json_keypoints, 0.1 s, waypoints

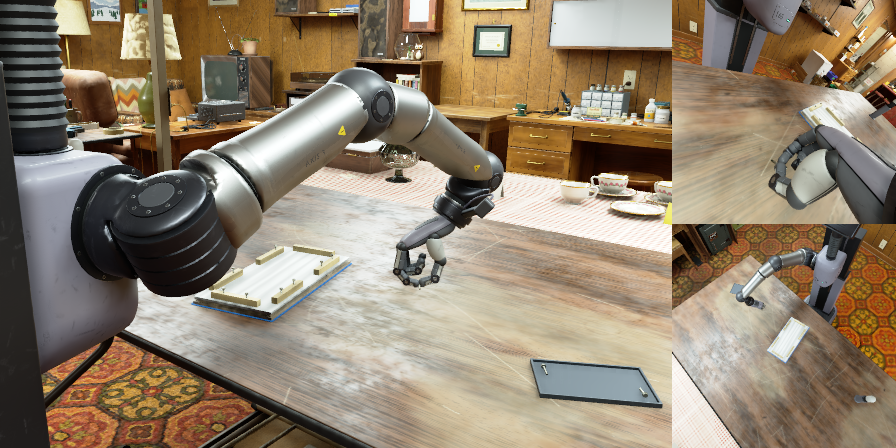R 487 -279 70, -21 -14 -97, -33 94 -6, 0, tips 15 34 90, 16 45 91, 6 36 59, -8 34 53. Base. Camera -407 -564 438, 87 42 -27, 43 -90 1
{"arm": {"points": [512.4, -262.3, 186.2, 490.5, -288.4, 70.7, 484.0, -269.5, 69.4], "thumb": [14.7, 33.6, 90.1], "index": [15.7, 44.9, 91.4], "middle": [5.6, 36.4, 59.3], "ring": [-7.9, 34.1, 52.6]}, "base": [0.0, 0.0, 0.000]}

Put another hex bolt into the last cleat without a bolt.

{"arm": {"points": [512.8, -262.6, 185.6, 490.9, -288.7, 70.0, 484.4, -269.8, 68.8], "thumb": [14.2, 33.8, 89.5], "index": [15.7, 44.2, 90.6], "middle": [5.5, 36.3, 60.1], "ring": [-7.9, 34.3, 53.5]}, "base": [13.4, 62.3, 0.000]}
